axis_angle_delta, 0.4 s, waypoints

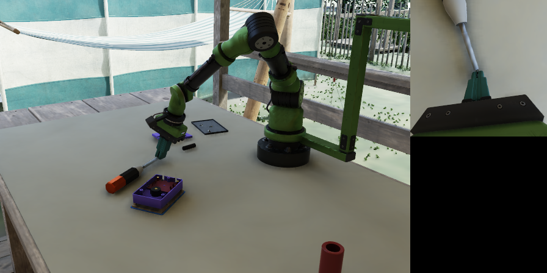R 349 -186 26, 19 -28 -94, 36 -87 34, 2. Camera 923 906 548, -53 -77 -35, -83 56 1

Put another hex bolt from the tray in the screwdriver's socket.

position: 0.2 0.1 -0.2; rotation: -0.44 0.90 -0.03 2.4; gripper: 0.2
